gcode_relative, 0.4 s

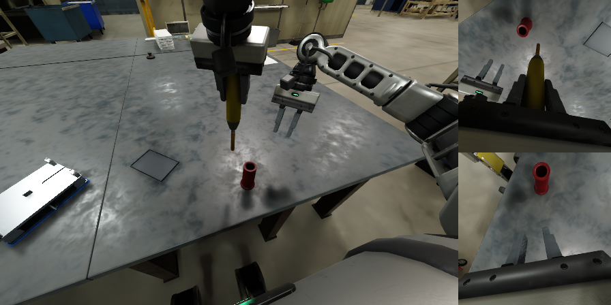R 426 -298 153, -23 27 -94, 76 65 0, 30. L 417 -134 296, 25 -17 -95, 57 82 0, 34. Base. Head -18 47. Camera 116 -25 460, 65 -21 -73, -31 -95 0

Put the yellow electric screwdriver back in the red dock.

T2 G91 G1 X-34.9 Y-31.8 Z-3.7 A0.2 B0.0 C-12.5 S0.0
